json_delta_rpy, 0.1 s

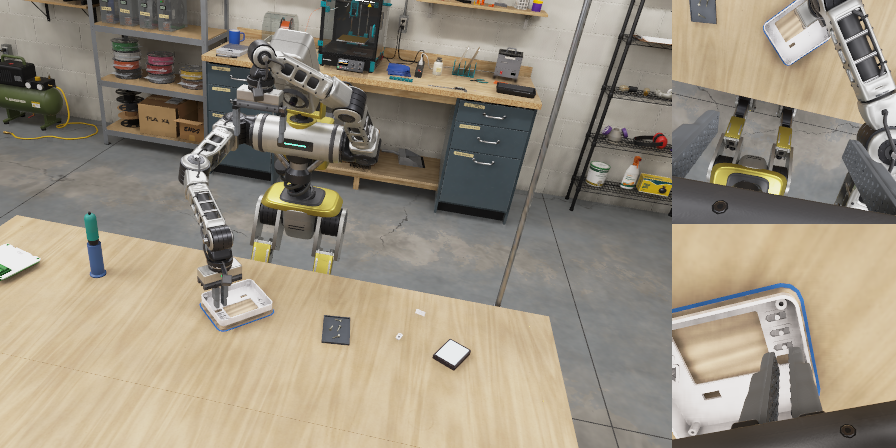R 574 -81 59, 0 0 -100, 72 -69 0, 11. L 403 -32 500, 0 -1 -100, 0 -100 1, 110. Base. Camera 1746 375 1036, -86 -11 -49, -18 98 9

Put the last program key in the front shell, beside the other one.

{"right": {"position": {"x": -0.6, "y": -0.4, "z": 3.0}}, "left": {"position": {"x": 0.5, "y": 2.5, "z": -2.5}, "rotation": {"roll": 0.0, "pitch": 0.0, "yaw": 0.5}}}
